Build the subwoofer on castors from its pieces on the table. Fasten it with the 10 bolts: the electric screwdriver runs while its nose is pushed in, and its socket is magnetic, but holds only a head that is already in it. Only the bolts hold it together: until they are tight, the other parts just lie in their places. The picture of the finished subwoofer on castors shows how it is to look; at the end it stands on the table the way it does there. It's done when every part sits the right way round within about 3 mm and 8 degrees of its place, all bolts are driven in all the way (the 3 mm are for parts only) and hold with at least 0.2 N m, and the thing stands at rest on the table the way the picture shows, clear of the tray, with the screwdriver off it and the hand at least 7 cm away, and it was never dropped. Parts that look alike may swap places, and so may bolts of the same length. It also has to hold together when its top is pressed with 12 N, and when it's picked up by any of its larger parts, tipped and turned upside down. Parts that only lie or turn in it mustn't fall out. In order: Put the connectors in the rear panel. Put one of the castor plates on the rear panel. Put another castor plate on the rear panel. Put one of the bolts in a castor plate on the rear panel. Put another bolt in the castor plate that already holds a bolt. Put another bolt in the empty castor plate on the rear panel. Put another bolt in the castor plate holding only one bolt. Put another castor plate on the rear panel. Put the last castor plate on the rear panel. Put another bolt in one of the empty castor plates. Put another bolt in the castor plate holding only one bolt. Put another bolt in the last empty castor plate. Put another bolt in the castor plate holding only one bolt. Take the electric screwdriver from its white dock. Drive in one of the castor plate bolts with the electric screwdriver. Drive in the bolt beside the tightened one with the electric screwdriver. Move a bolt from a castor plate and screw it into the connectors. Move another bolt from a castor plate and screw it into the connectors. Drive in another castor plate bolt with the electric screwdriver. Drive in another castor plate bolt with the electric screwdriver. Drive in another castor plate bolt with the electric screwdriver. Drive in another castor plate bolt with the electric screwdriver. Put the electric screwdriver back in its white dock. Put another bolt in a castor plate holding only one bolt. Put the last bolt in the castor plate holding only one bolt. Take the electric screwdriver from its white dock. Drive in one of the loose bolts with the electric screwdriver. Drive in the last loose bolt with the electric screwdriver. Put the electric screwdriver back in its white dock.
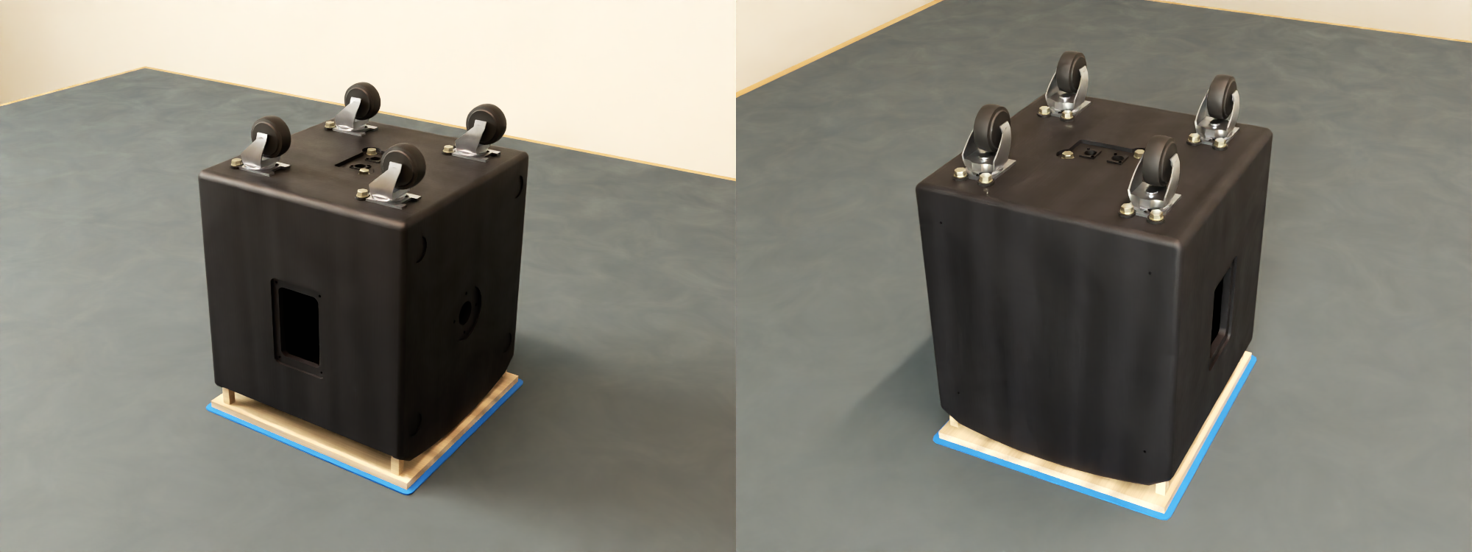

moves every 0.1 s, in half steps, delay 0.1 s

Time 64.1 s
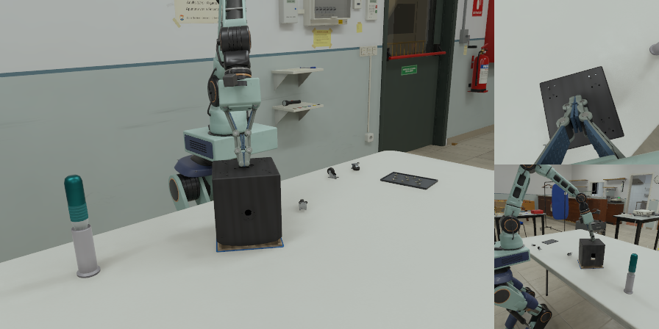C517 R498564484504594466400502493000e495453585

R500504508
R500504508
R501504510
hold
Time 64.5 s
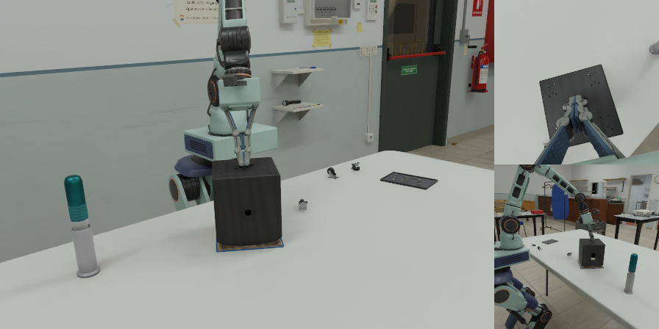C517 R498564486504594466400502493000e495453587

hold
hold
hold
hold
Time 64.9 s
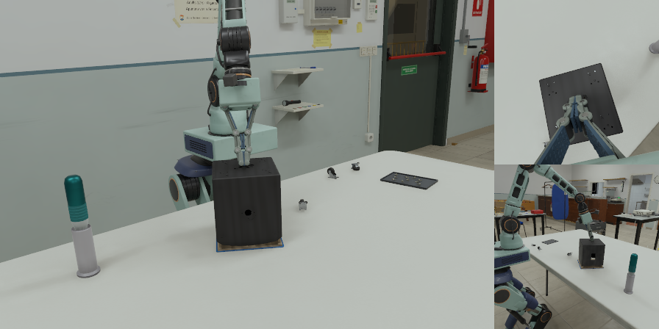C517 R498564486504594466400502493000e495452587

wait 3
R498502500
R496502498
R494502496
R494502496
R494502494
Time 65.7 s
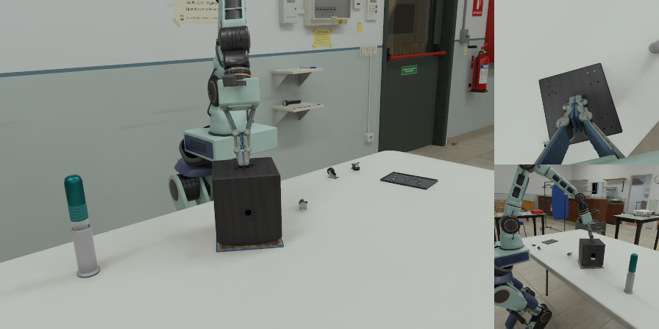C517 R497564486504594466400502493000e494453586

R495502490
R497502488
R499504488
R504504492
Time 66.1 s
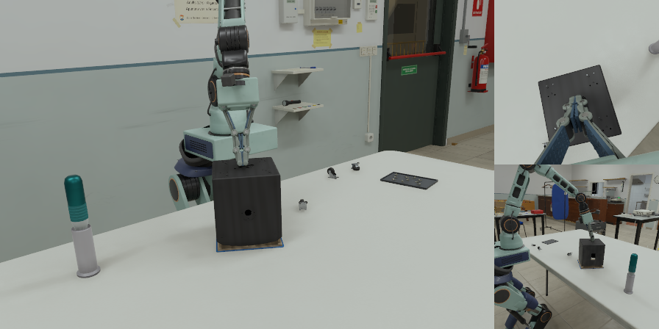C517 R497564485504594467400502493000e495453585

R506504494
R508504494
R508504498
R510504499
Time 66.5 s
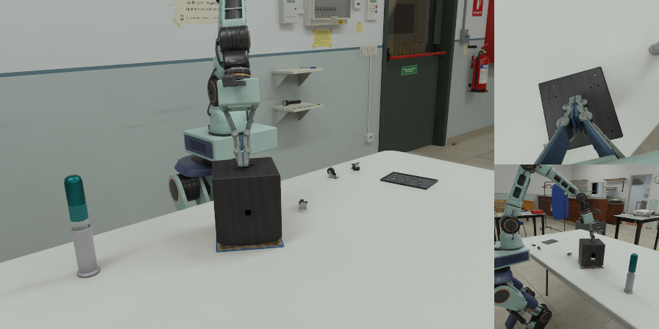C517 R497564484504594467400502494000e495453584

R512502503
R508504506
R502502506
R500500506
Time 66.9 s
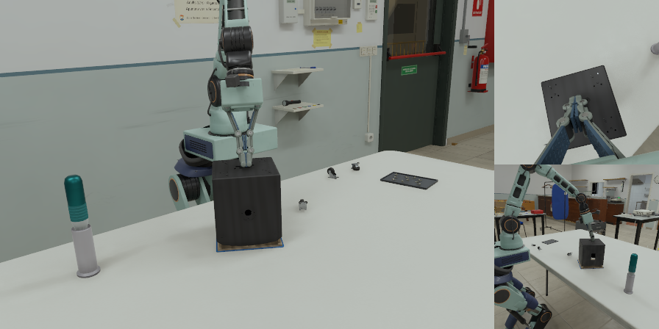C517 R499564485504594466400502493000e495453585

R500500506
R496500506
R494500504
R492502504
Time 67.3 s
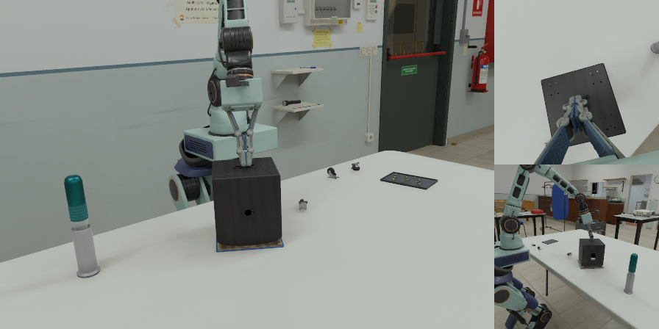C517 R499564486504594466400502493000e495453586

hold
hold
hold
hold
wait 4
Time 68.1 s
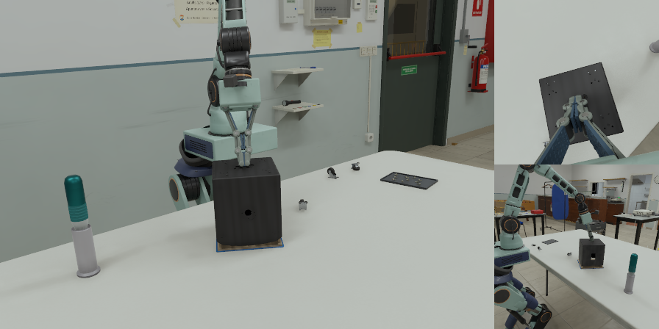C517 R498564486504594466400502493000e495453587

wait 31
R500498500500500500514
R500488500500500500509
R500476500
R500464500
R500458500
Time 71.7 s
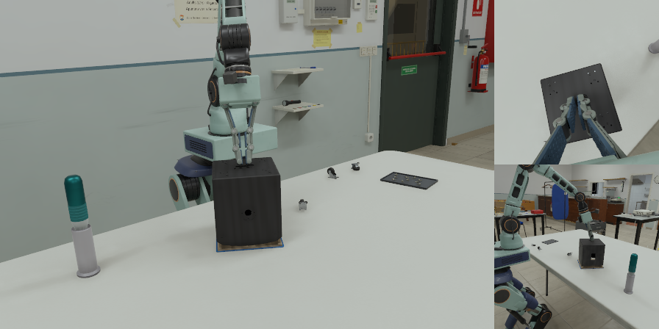C517 R498562486504594466400502493008e494452588

R500460500
R500470500
R500482500
hold
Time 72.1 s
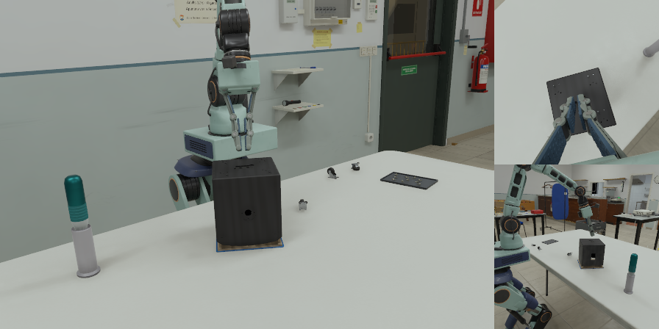C517 R498554486504594466400502493008e493451591

hold
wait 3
B500499500
B500497500
B500494500
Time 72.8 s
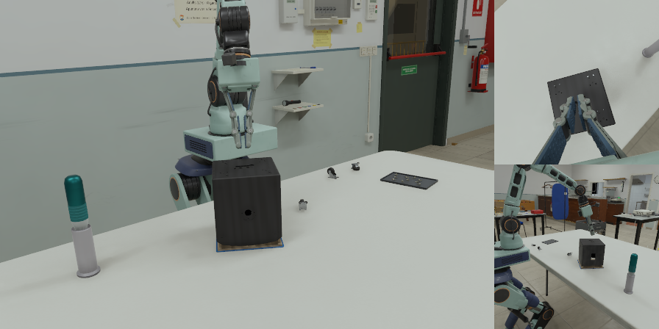C517 R498553486504594466400502493008e493451592

B500490500
B500487500
B500484500
B500482500
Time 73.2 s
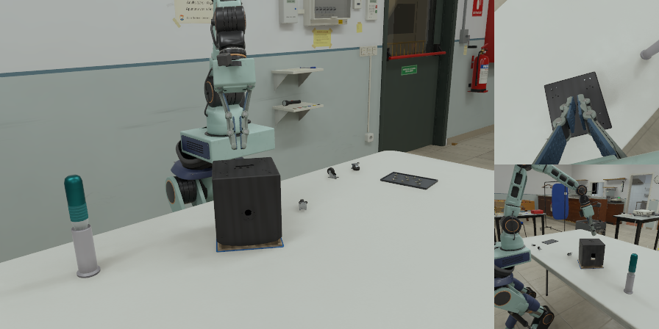C517 R494553484504594466400502493008e488451588

B500479500
B500476500
B500473500
B501471500
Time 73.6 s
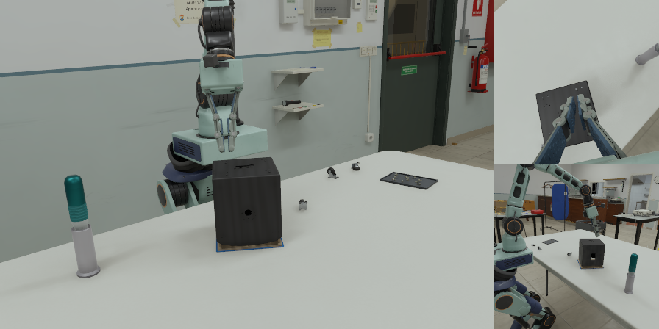C517 R488553479504594466400502493008e482451584

B501470500
B500468500
B500466500
B500465499
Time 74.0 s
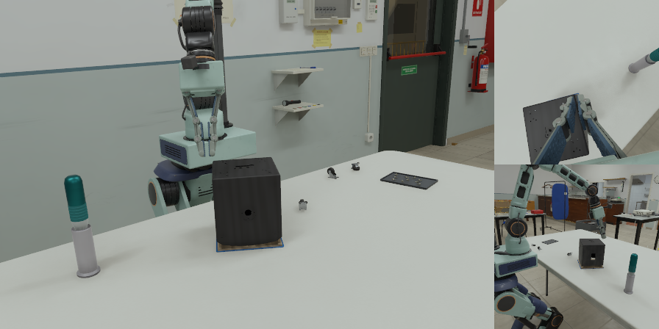C517 R475553470504594466400502493008e468451574

B500463499
B500461500
B500461500
B500461500
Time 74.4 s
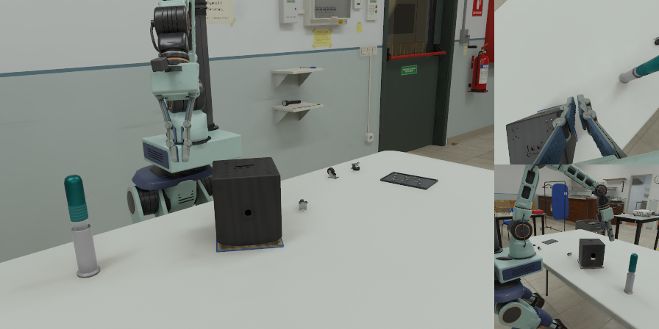C517 R463553462504594466400502493008e458451567

B501461500
B501461500
B500461500
B500461500
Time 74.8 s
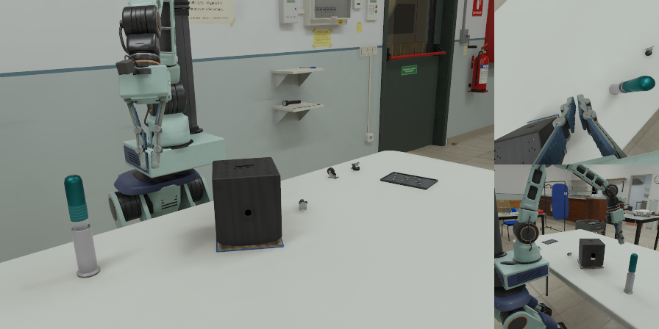C517 R448553450504594466400502493008e441451554

B500462500
B500464500
B500466500
B501467500
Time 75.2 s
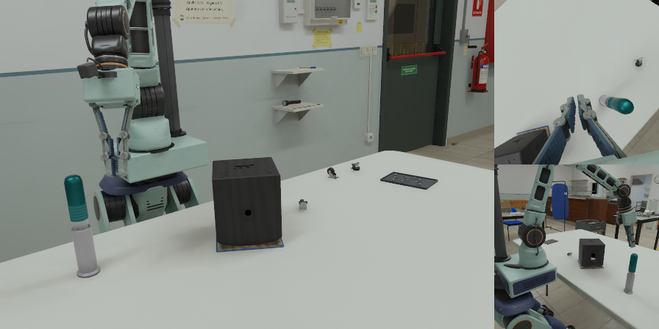C517 R435553441504594466400502493008e428451545

B501468500
B500470500
B500472500
B500475499
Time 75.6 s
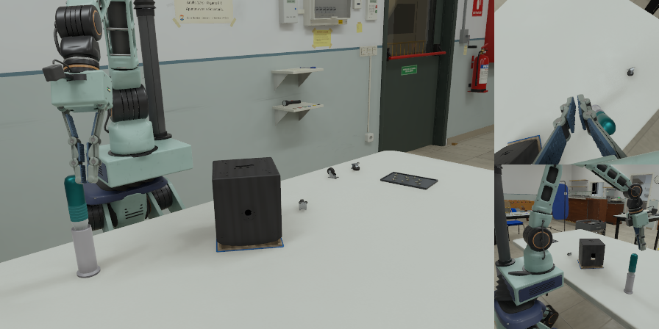C517 R425553433504594466400502493008e420451539

B500478499
B500481500
B500483500
B500486500
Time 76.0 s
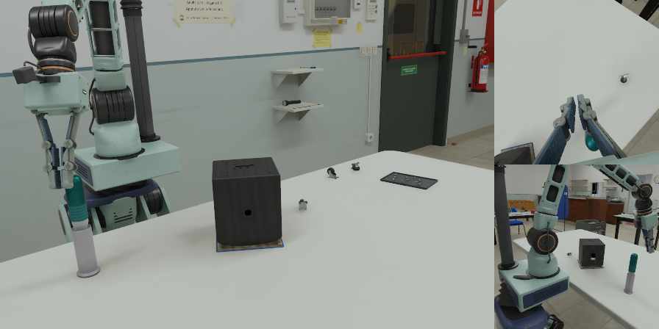C517 R416553427504594466400502494008e410451532

B500489500
B500492500
B500495500
hold
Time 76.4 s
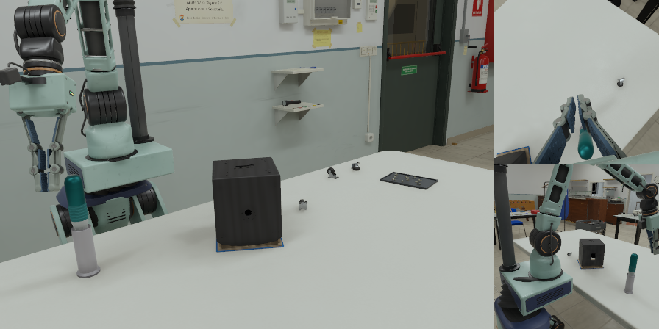C517 R412553424504594466400502494008e407451530

hold
hold
hold
hold
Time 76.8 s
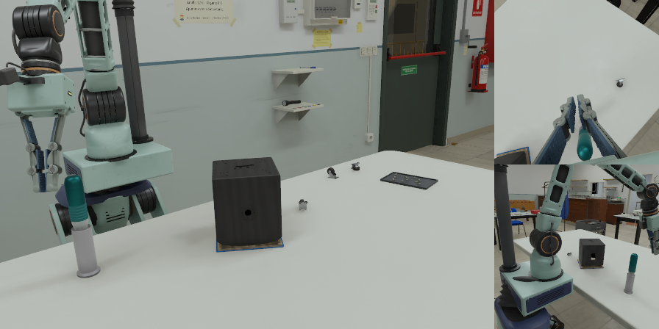C517 R412553424504594466400502494008e407451530

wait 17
R500500500500500500532
R490504495502502502500
R477510489504504502500
R461518482508506504500
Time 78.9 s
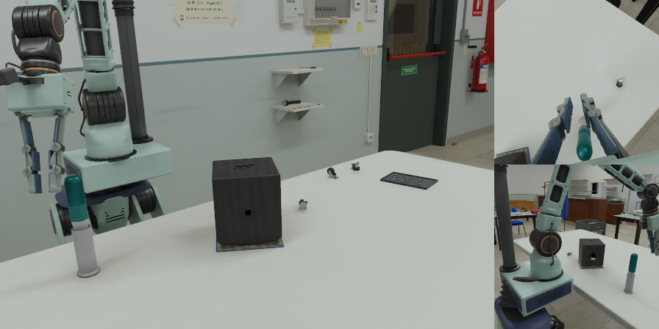C517 R411553424503594467400501495035e408451527

R447522477512508505500
R435532477516510503500
R427538480518512503500
R417540480520512501500
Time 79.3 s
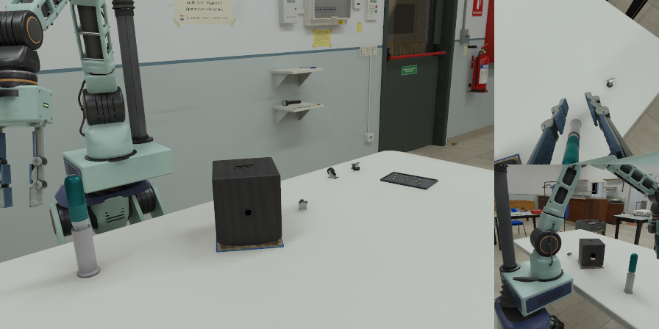C517 R398559419499597477400499501040e409457515

R417542482520514499500
R417542486518514497500
R427538492514512495500
R434532497512510495500
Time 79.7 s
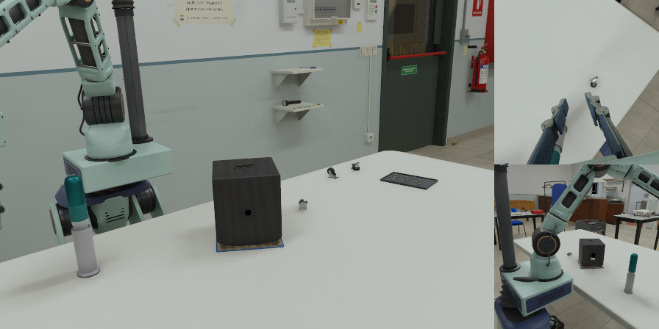C517 R383567416498600491400499510040e406463502

R442526499510510495500
R456522498508508498500
R464518498506506498500
R480510499
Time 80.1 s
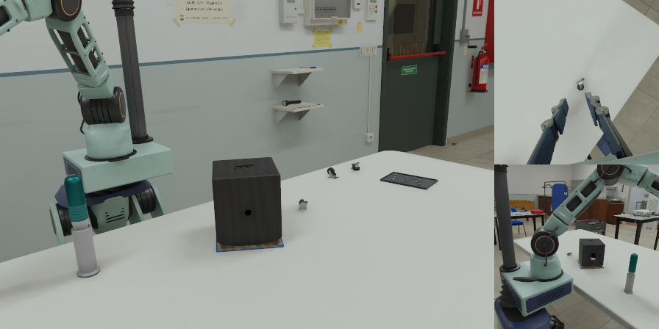C517 R370573416501600499401501517040e400470493

hold
hold
hold
hold
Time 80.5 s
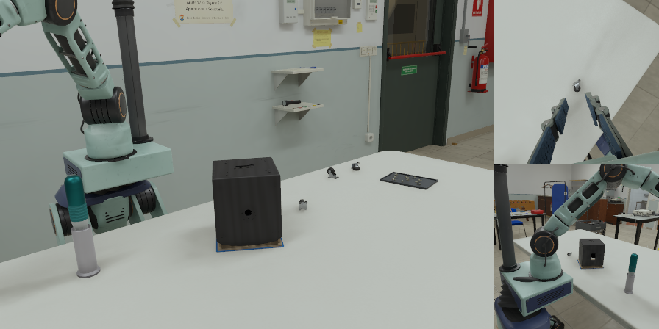C517 R367575416502600500402502518040e398472492

hold
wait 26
R498502500500500500497
R498510504494496496500
R498520508486490491500
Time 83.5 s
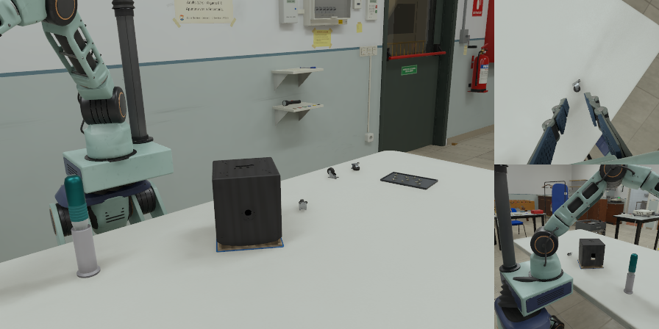C517 R367576416503600498402503517037e398471493

R499526512479484489500
R499528514475482489500
R501528514472482493500
R499526514470482498500
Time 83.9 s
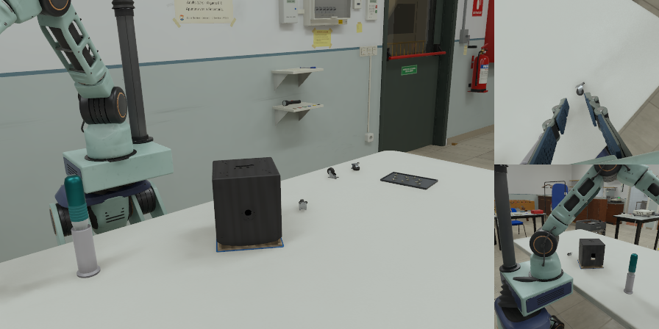C517 R367582418511598482401512503037e392465500

R499532514470482504500
R499536512470484510500
R501542510477488511500
R502542508485492513500
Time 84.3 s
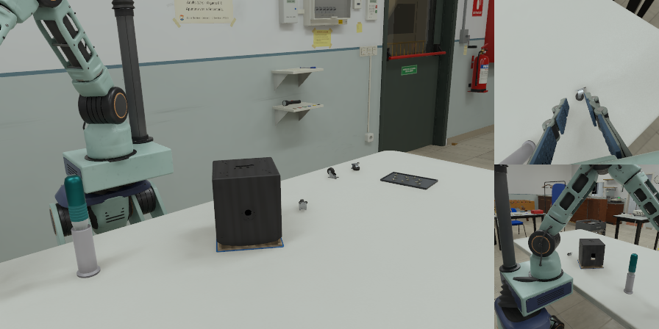C517 R367590420509592463401506489037e385462506

R502540504492494508500
R502532502
R500518500
R500508500
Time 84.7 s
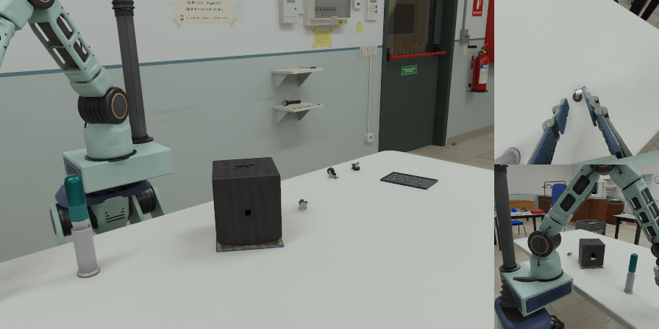C517 R367596421507591460401502487037e382464504

hold
hold
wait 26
R500506498
R500510498
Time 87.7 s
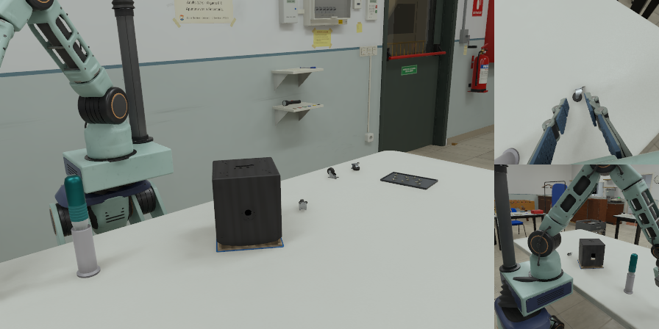C517 R367597421507591460401502487037e381464504

R500512498
R500510498
R500510498
R500510498
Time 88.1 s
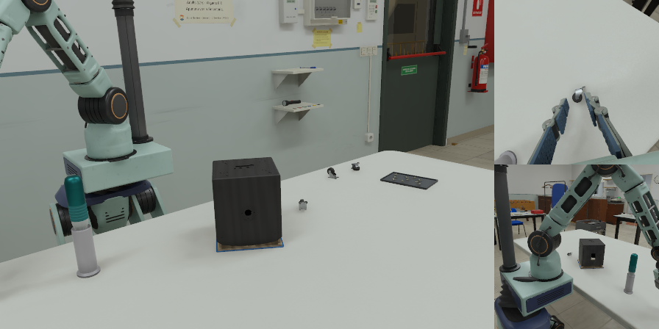C517 R367599420507591460401502487037e380465502

R500510498
R500510498
R500510498
R500510498
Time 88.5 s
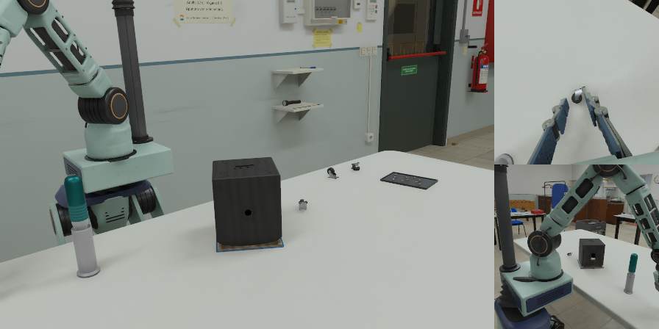C517 R367601420507591460401502487037e379467501

R500512498
R498512498
R500510498
R502510500
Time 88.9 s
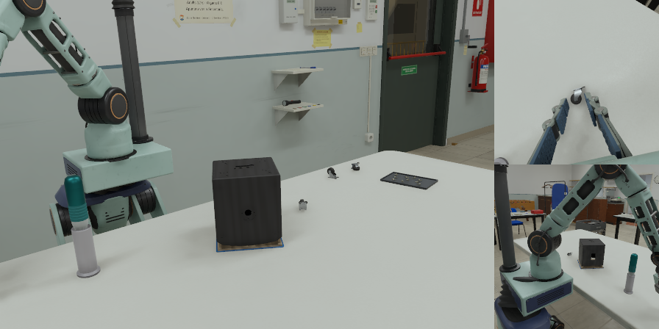C517 R367604419507591460401502487037e378468500

R502510500
R500506502
R498504500
hold
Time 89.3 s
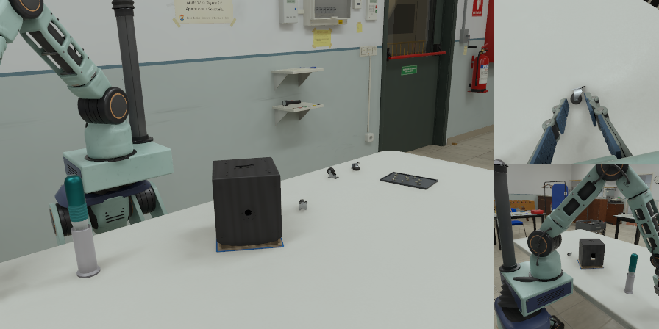C517 R367606420507591460401502487037e376469499

R500504498
R502504500
R500504500500498500500
R500504500
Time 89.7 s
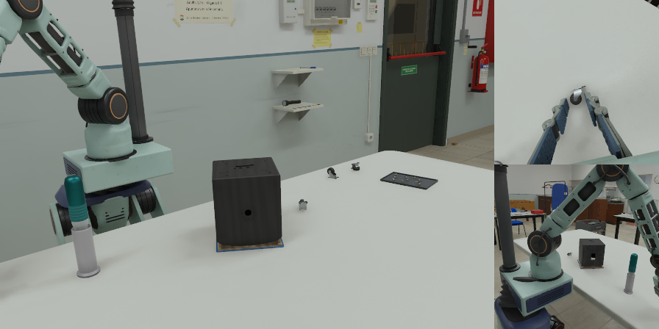C517 R367606419507591460401502486037e376470499

R500500500500500500500
hold
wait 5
R500500500500500500463
hold
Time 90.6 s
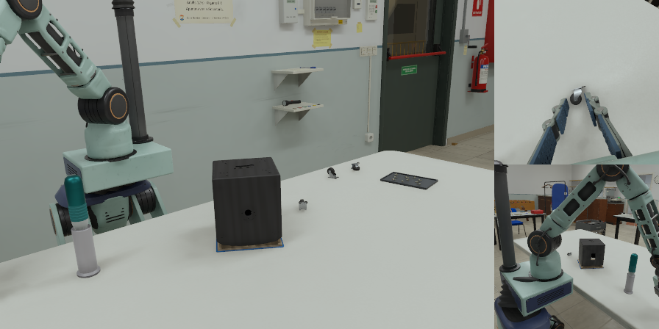C517 R367606419507591460401502486034e376470499

hold
hold
hold
hold
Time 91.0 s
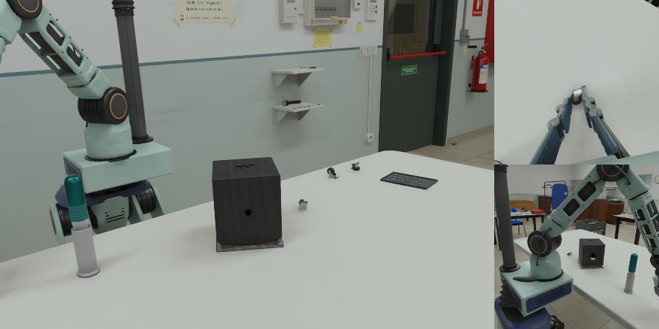C517 R367606419507591460401502486023e376470499

hold
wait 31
R500494502
R502478502
R510462501500502498500
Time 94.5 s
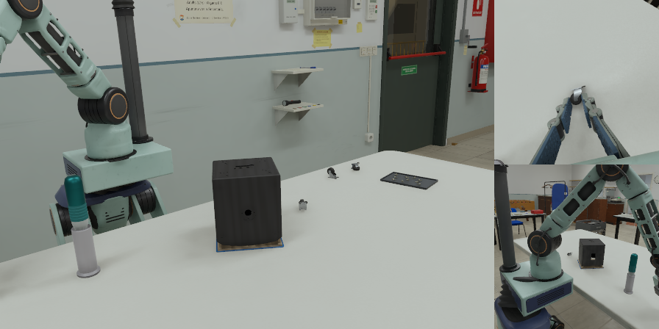C517 R368604420507591460401502486023e377468500

R528450505504506492500
R546442508505508486500
R561442509505512482500
R573442510507516478500
